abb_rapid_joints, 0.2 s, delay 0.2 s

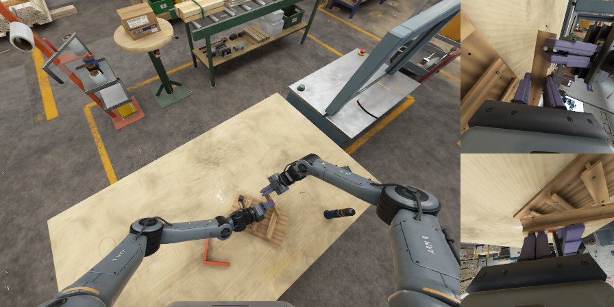R joints 59 42 -101 74 -49 31 5, 389 -175 114, -31 63 -71, -90 -44 0, 6. L joints 29 10 -101 76 19 -10 -52, 333 -204 99, 40 -82 -41, 17 -37 91, 28. Torso joints 576. Base. Head 0 64. Camera 222 0 928, 44 0 -90, 0 -100 0
T_ROB_R: MoveAbsJ [58.8,41.7,-101.1,74.5,-49.1,31.0,4.7], vmax, fine, tool0;
T_ROB_R: g_MoveTo 6.1;
T_ROB_L: MoveAbsJ [28.8,10.3,-100.9,75.6,19.1,-9.8,-52.1], vmax, fine, tool0;
T_ROB_L: g_MoveTo 27.5;
Set_torso [575.9];
Set_base [0.0,0.0,0.0];
Set_head [0.1,64.1];

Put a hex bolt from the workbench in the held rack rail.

T_ROB_R: MoveAbsJ [58.8,41.7,-101.1,74.5,-49.1,31.0,4.8], vmax, fine, tool0;
T_ROB_R: g_MoveTo 21.1;
T_ROB_L: MoveAbsJ [28.7,10.3,-100.9,75.6,19.1,-9.8,-52.0], vmax, fine, tool0;
T_ROB_L: g_MoveTo 0.0;
Set_head [0.2,64.1];
